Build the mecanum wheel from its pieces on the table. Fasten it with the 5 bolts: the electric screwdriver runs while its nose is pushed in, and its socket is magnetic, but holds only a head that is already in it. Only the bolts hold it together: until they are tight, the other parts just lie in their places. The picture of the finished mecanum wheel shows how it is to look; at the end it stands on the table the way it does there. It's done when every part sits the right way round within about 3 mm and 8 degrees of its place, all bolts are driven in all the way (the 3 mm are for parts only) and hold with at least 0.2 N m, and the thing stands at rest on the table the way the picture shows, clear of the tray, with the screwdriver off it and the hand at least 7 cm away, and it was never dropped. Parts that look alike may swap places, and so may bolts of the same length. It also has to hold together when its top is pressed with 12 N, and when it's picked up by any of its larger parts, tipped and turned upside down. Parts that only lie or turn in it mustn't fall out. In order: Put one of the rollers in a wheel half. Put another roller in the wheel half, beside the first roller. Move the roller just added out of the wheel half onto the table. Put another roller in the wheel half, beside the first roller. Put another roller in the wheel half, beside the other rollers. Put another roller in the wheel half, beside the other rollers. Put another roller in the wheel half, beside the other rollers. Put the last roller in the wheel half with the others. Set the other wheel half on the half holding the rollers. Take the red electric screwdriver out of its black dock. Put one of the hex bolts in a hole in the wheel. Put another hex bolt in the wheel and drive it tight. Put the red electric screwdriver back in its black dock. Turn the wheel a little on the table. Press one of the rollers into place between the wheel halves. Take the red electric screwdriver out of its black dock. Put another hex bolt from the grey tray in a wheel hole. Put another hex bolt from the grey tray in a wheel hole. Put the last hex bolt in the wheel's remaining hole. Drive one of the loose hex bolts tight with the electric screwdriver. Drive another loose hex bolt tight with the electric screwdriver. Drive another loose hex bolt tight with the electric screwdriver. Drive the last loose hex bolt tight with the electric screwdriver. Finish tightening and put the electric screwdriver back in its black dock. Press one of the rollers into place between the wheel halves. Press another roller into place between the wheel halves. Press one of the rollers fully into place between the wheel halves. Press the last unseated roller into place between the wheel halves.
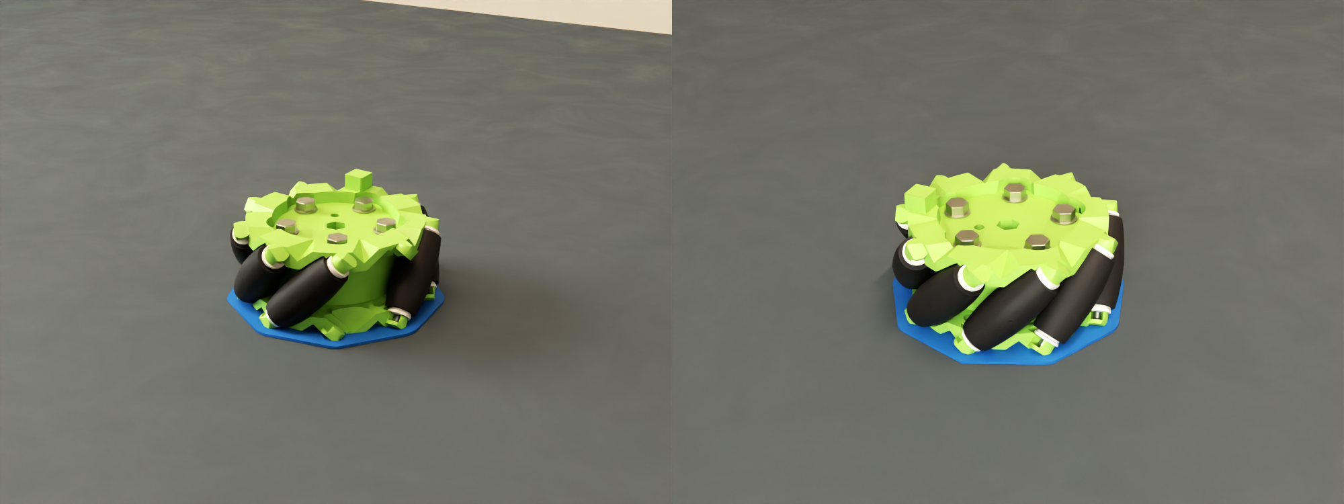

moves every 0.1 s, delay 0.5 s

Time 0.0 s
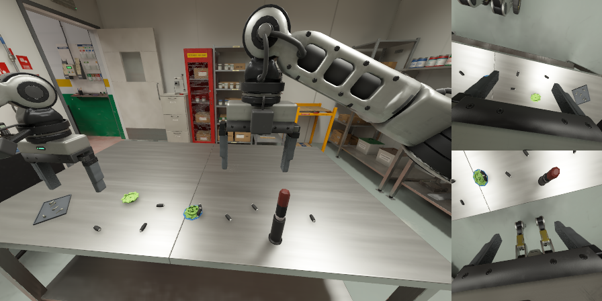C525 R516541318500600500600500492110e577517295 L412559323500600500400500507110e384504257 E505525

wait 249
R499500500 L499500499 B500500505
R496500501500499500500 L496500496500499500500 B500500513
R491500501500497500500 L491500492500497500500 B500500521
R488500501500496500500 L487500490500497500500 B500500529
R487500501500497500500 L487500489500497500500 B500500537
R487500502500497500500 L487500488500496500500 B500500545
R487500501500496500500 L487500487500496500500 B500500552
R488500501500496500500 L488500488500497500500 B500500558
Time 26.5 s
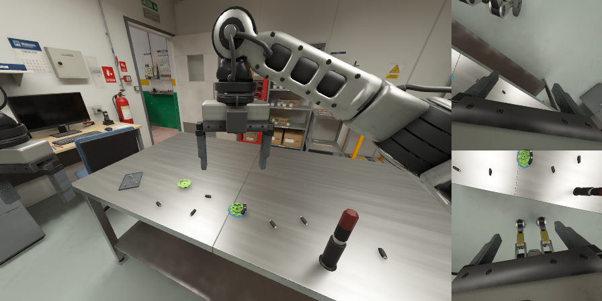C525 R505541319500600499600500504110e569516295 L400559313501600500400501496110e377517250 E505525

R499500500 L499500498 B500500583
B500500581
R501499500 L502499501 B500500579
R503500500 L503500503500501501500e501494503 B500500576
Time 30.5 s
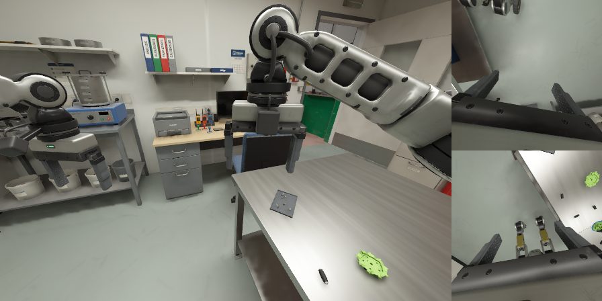C525 R519541317500600500599500489110e578518296 L415559326500600500401500510110e385502258 E505525

R509500497500502500500 L511499507500503500500 B504499434
R508500498500502500500 L510500507500502500500 B504499430
R508500498500502500500 L509500506500502500500 B504500426
R507500498499502500500 L508500505500502500500 B504500423
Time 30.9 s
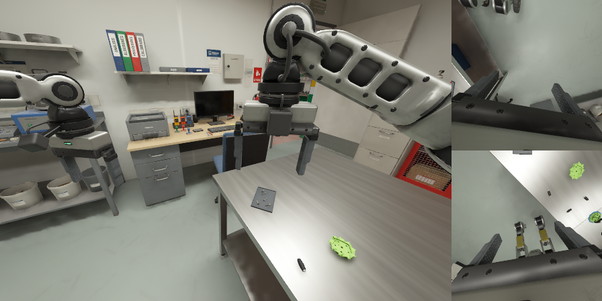C525 R523541316500600500599500485110e582518295 L420559330500600500401500515110e388499261 E505525

R505500498499502500500 L507500504501502500500 B504500420
R505500499500502500500 L506500504 B504500418
R505499498 L505499503500501500500 B504500416
R503499498500501500500 L504500502500501499500 B505499415
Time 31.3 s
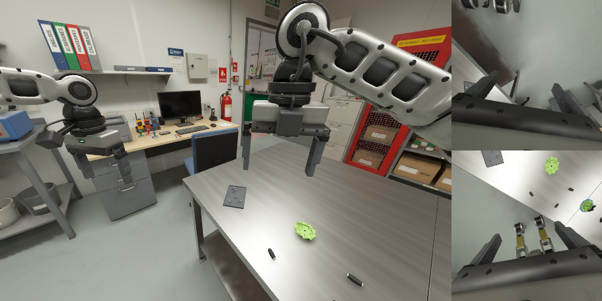C525 R527541315500600500598500481110e585518294 L424559333500600499402500518110e391498264 E505525

R502500499 L503500501 B505499414
Re502497498 L502500501500501500500 B505500415
L500500500 B504500416
R499500500 L498500499 B504500418
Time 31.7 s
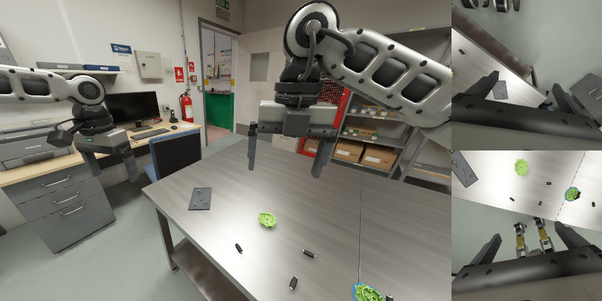C525 R529541315500600500598500478110e587518293 L427559335500600500402500521110e393497266 E505525

R499500501 L497500499500499500500 B504499420
R498500501500499500500 L497500498 B504499422
R496500501 L496500497501499500500 B504500425
R495500501500499500500 L494500496501499500500 B504500430
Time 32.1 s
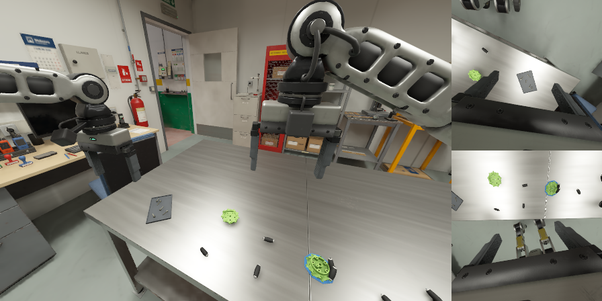C525 R530541314500600500597500478110e588518293 L428559335500600500403500522110e394497268 E505525

R493500501500498500500 L492500496500498500500 B504500434
R494500502500498500500 L492500495500498500500 B503500439
R494500502500498500500 L493500494500498500500 B503500444
R492500502500498500500 L491500493500497500500 B503500450
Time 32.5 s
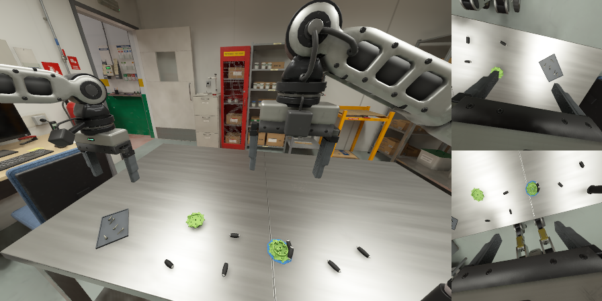C525 R529541315500600500598500479110e589518290 L427559334500600500402500521110e395497270 E505525

R491500502500497500500 L490500494500497500500 B502500456
R491500503500497500500 L489500493500497500500 B502500462
R490499502501497500500 L489500491500497500500 B502500469
R490500502500497500500 L488500491500497500500 B501500476
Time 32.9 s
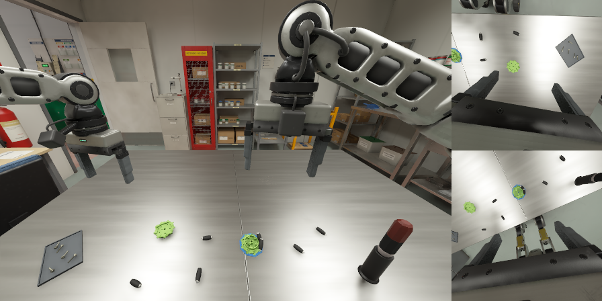C525 R527541315500600500598500481110e586517293 L424559333500600500402500519110e392497266 E505525

R489500502500497500500e489502505 L487500491500497500500 B501500483
R488500502500497500500 L487500491500497500500 B501500491
R488500502500497500500 L488500491500497500500
R490501502500497500500 L489501491500497500500
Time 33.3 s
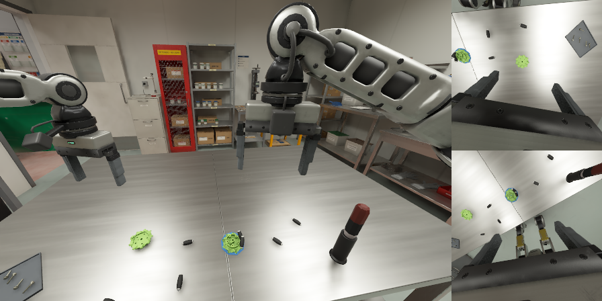C525 R523541316500600500599500485110e584517293 L420559330500600500401500515110e390499263 E505525

R493500501 L492500493
R497500501500499500500 L496499496
R499500501 L499500499
hold
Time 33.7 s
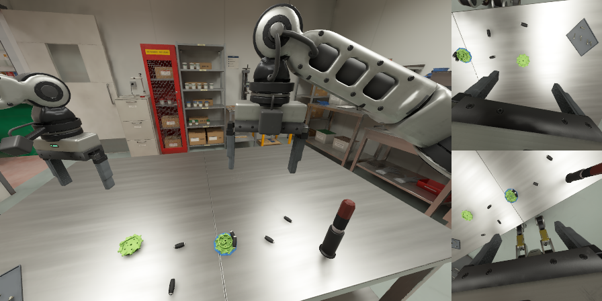C525 R518541317499600500599501490110e579517295 L414559325500600500400500510110e385502259 E505525

L500500500
hold
R499500500 L499500500500499500500
hold
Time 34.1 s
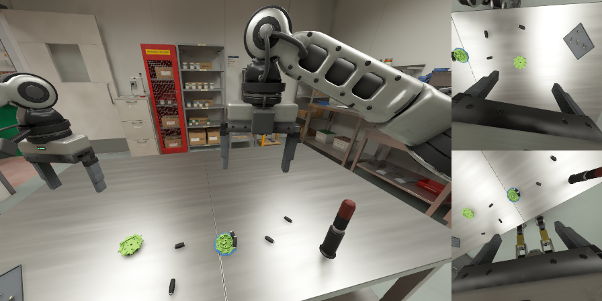C525 R516541318500600500600500492110e577517295 L412559323500600500400500508110e384504257 E505525

R500500500 L500500500500500500500
R501500500 L501500500500501500500
hold
hold
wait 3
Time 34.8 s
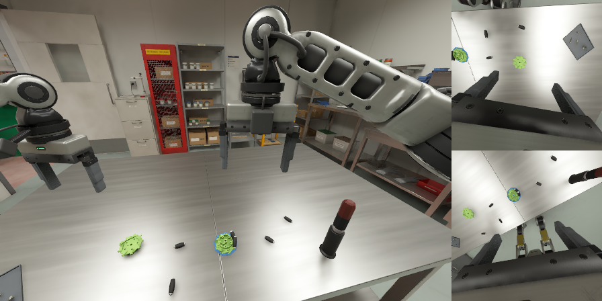C525 R516541318500600500600500492110e577517295 L412559323500600500400500508110e384504257 E505525

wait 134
E500506
E500526
E500556
E501581
E501588
E501572
hold
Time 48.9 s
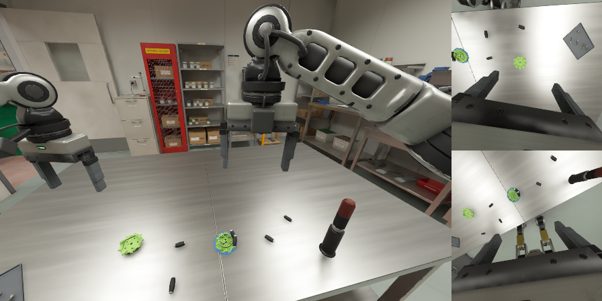C525 R516540318500600500600500492110e577517295 L412559323500600500400500508110e384504257 E505526

hold
hold
hold
hold
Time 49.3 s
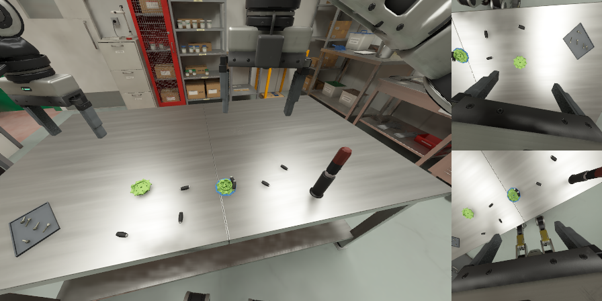C546 R516533321500600500600500492110e577510298 L412551327500600500400500508110e384496260 E505546

hold
hold
hold
hold
hold
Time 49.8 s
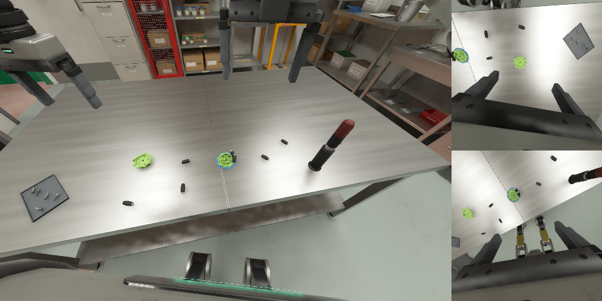C550 R516532322500600500600500492110e577508299 L412550328500600500400500509110e384495261 E505550

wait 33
L499500500
L497500498500499500500
L494502495500497501500
L492503493500496501500e496502492
L490505491500494501500
L488506488500493501500e494505487
L486508485499492501500
L487510484499491500500e492508484
L488513483499491500500
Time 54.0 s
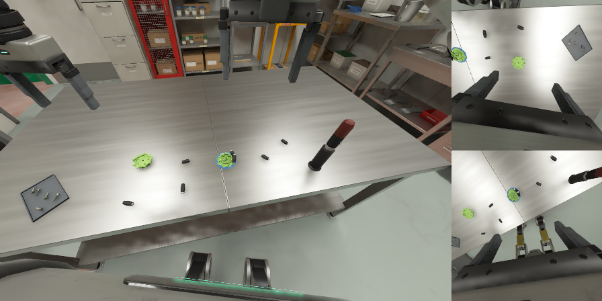C550 R516532322499600500600500492110e577508299 L410551326499600500400499506110e383496260 E505550

L491515482499491500500e492513484
L494518481498492500500
L498519482498492499500
L503520483498493499500e493520489
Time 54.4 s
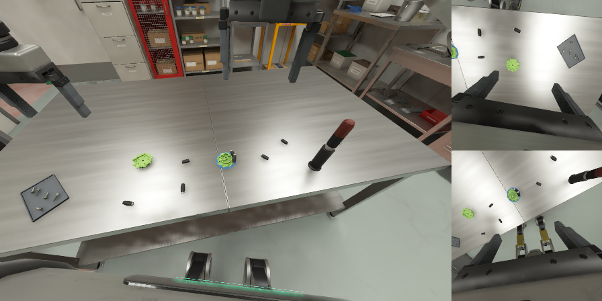C550 R516532322499600500600501492110e577508299 L405554321498600500400498495110e380498255 E505550

L507521485499494498500e493522492
L512521486499495498500e494523495
L516519488499497499500e495523499
L519519490499498499500e497524503
